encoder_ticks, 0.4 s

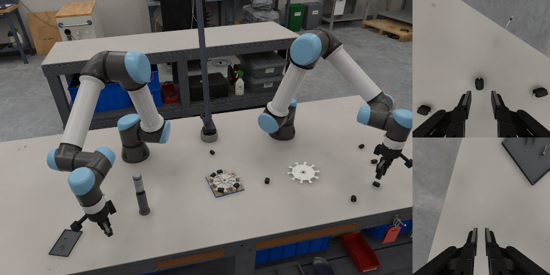R joints -23 21 103 118 89 43, 617 -510 85, -10 6 -99, -92 -40 7, 13. L joints -38 19 109 127 90 -9, 573 653 85, -1 -1 -100, 49 -87 1, 36. Camera 1388 -263 958, -82 14 -56, 20 98 -4
1783,2291,3224,3389,3062,2542,13,1613,2261,3286,3494,3072,1945,36

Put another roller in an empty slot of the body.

1685,2300,3213,3426,3075,2327,13,1608,2270,3292,3514,3070,1946,36
